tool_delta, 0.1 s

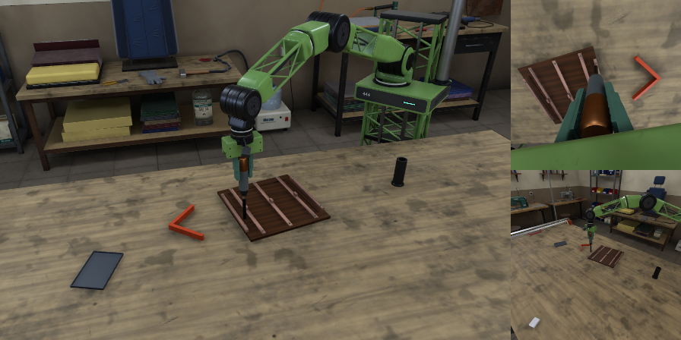R -41 670 1111, 1 100 -1, -91 0 -41, 30. Base. Camera 874, 0 50 87, 100 1 0

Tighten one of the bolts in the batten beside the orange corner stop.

R500500502500499500490
